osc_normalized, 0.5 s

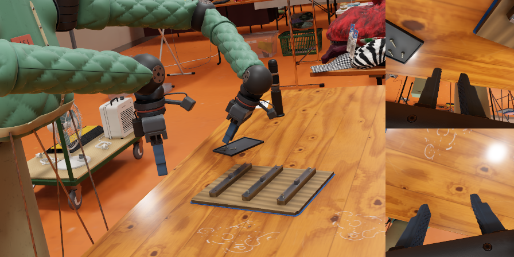R 600 -212 202, 0 0 -100, 50 -87 1, 60. L 567 300 83, -54 -5 -84, 0 -100 6, 26. Camera 1190 -1274 635, -41 87 -29, 91 38 -15

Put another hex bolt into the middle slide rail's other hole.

[0.000, 0.002, 0.000, 0.000, 0.000, 0.000, -0.09, -0.264, 0.564, -0.017, 0.059, 0.537, 0.039, 0.53]
